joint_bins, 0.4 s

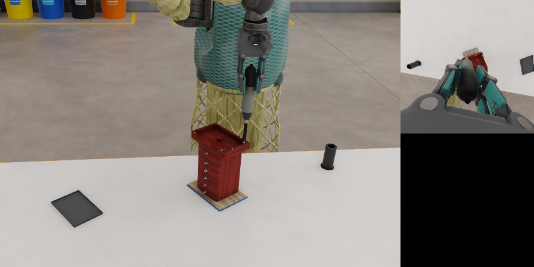R joints 120 27 72 100 -65 -83 61, 714 -7 403, 1 0 -100, 10 -100 1, 30. Torso joints 661. Base. Camera 1823 -92 854, -87 -4 -49, -6 100 3

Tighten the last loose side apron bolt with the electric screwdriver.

128 128 127 128 128 129 128 0 128 128 128 128
